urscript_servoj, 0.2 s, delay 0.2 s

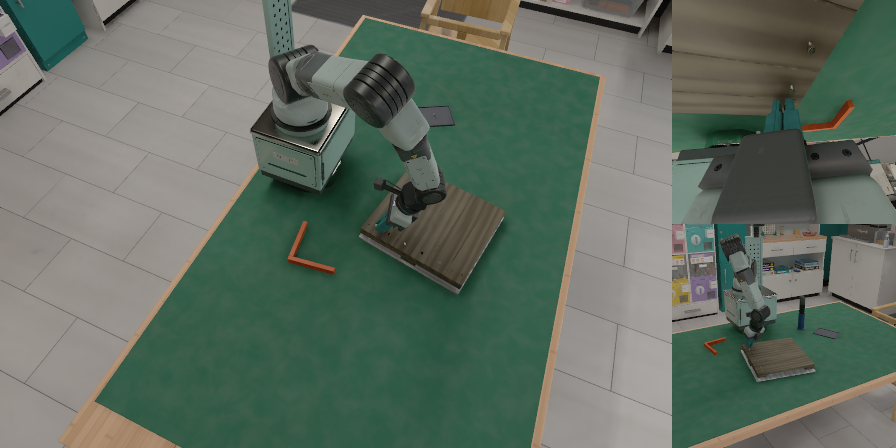R joints 37 56 27 119 -50 47 18, 293 -155 63, -42 -9 -90, 21 -98 0, 6. Camera 463 -848 1108, -23 51 -83, 91 41 0
servoj([0.6525, 0.9780, 0.4636, 2.0691, -0.8756, 0.8138, 0.3140])
rq_move(239)

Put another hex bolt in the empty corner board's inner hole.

servoj([0.6492, 0.9823, 0.4607, 2.0665, -0.8773, 0.8131, 0.3160])
rq_move(255)
